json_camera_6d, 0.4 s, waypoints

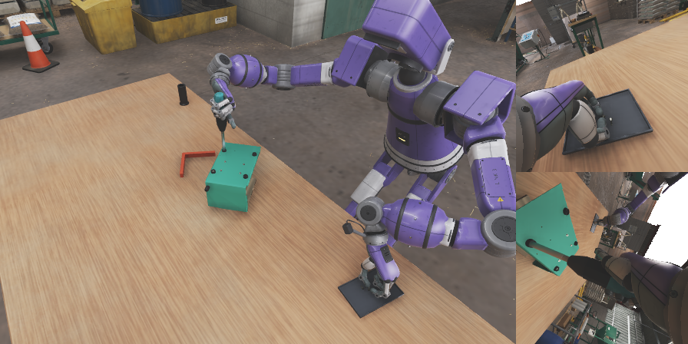R -149 -165 1073, -54 76 -35, 83 41 -38, 0, tips 64 96 78, 21 32 78, 5 29 72, -11 24 53. L 305 323 925, -23 83 51, -56 -54 63, 0, tips 18 -36 106, 19 -57 108, 7 -44 75, -10 -41 66. Base. Camera 845, 0 -76 -65
{"right": {"position": [-0.149, -0.165, 1.073], "rotation": [0.146, 0.498, 0.855, 0.829, 0.410, -0.381], "gripper": 0.000, "thumb": [0.064, 0.096, 0.078], "index": [0.021, 0.032, 0.078], "middle": [0.005, 0.029, 0.072], "ring": [-0.011, 0.024, 0.053]}, "left": {"position": [0.305, 0.323, 0.925], "rotation": [-0.794, 0.142, -0.591, -0.564, -0.536, 0.629], "gripper": 0.000, "thumb": [0.018, -0.036, 0.106], "index": [0.019, -0.057, 0.108], "middle": [0.007, -0.044, 0.075], "ring": [-0.010, -0.041, 0.066]}, "base": [0.000, 0.000, 0.000]}

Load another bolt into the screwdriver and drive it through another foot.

{"right": {"position": [-0.149, -0.166, 1.072], "rotation": [0.148, 0.506, 0.850, 0.828, 0.406, -0.386], "gripper": 0.000, "thumb": [0.064, 0.095, 0.080], "index": [0.022, 0.032, 0.071], "middle": [0.005, 0.031, 0.066], "ring": [-0.011, 0.028, 0.052]}, "left": {"position": [0.304, 0.324, 0.927], "rotation": [-0.794, 0.143, -0.590, -0.564, -0.535, 0.629], "gripper": 0.000, "thumb": [0.017, -0.039, 0.106], "index": [0.019, -0.051, 0.108], "middle": [0.007, -0.044, 0.075], "ring": [-0.010, -0.041, 0.067]}, "base": [0.000, 0.000, 0.000]}
